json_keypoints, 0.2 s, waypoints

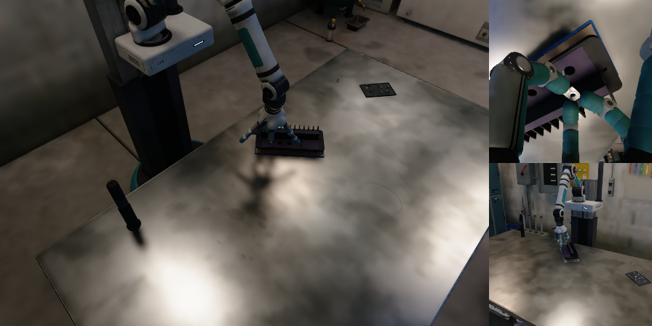R 566 117 95, -10 8 -99, -67 73 13, 18, tips 0 -16 133, 107 -35 134, 10 15 133, -10 14 132, -104 -34 137. Base. Camera 1119 -578 973, -46 46 -76, 72 70 -1
{"arm": {"points": [577.6, 107.3, 214.1, 578.3, 103.7, 92.7, 552.9, 131.2, 97.6], "thumb": [0.0, -15.6, 132.8], "index": [107.5, -35.0, 134.1], "middle": [10.5, 14.6, 132.6], "ring": [-9.9, 13.9, 132.3], "little": [-103.9, -33.6, 137.0]}, "base": [0.0, 0.0, 0.000]}

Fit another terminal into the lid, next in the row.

{"arm": {"points": [561.7, 151.0, 231.3, 569.0, 139.1, 111.5, 553.8, 156.1, 111.1], "thumb": [0.0, -13.2, 130.7], "index": [107.6, -35.2, 134.2], "middle": [8.4, 11.7, 130.5], "ring": [-7.3, 12.0, 130.3], "little": [-107.1, -34.6, 134.2]}, "base": [0.0, 0.2, 0.000]}
